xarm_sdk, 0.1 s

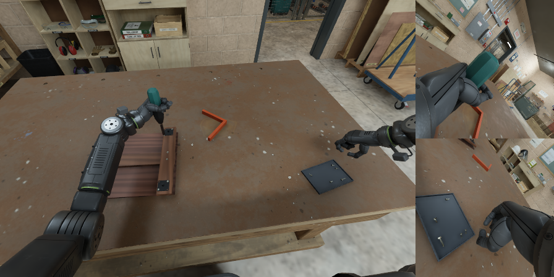R 458 -532 70, 0 0 -100, 77 64 0, 4, tips 14 27 91, 15 51 92, 5 36 62, -8 34 55, -18 32 50. L 658 51 193, 1 -100 0, -100 -1 -7, 0, tips 12 -39 96, 18 -22 94, 6 -33 64, -8 -32 63, -19 -31 62. Base. Camera 129 -12 599, 65 -8 -76, -12 -99 0
right.set_servo_cartesian([457.8, -531.6, 70.2, 180.0, -0.3, 130.0])
right.set_gripper_position(40)
right.move_thumb(14.4, 27.3, 90.6)
right.move_index(14.9, 51.3, 91.9)
right.move_middle(5.1, 36.0, 62.4)
right.move_ring(-8.4, 34.3, 54.9)
right.move_little(-18.0, 32.3, 49.8)
left.set_servo_cartesian([657.8, 50.5, 192.9, -93.3, -86.0, -176.4])
left.set_gripper_position(0)
left.move_thumb(11.7, -38.7, 96.4)
left.move_index(18.1, -22.3, 94.4)
left.move_middle(5.7, -33.4, 63.8)
left.move_ring(-8.3, -32.1, 63.0)
left.move_little(-19.0, -31.0, 61.5)
base.move(0.0, 0.0, 0.0)

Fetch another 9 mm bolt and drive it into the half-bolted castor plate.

right.set_servo_cartesian([458.6, -531.3, 69.8, 180.0, -0.3, 130.0])
right.set_gripper_position(37)
right.move_thumb(14.4, 27.4, 90.6)
right.move_index(14.8, 51.0, 91.8)
right.move_middle(5.0, 36.2, 62.7)
right.move_ring(-8.4, 34.4, 54.6)
right.move_little(-17.4, 32.2, 49.2)
left.set_servo_cartesian([659.3, 46.4, 188.5, -78.9, -86.1, -190.9])
left.move_thumb(16.3, -54.5, 89.9)
left.move_index(22.2, -6.0, 79.1)
left.move_middle(5.8, -34.2, 59.0)
left.move_ring(-8.7, -33.9, 55.0)
left.move_little(-18.0, -33.2, 50.2)
base.move(0.0, -0.1, 0.0)
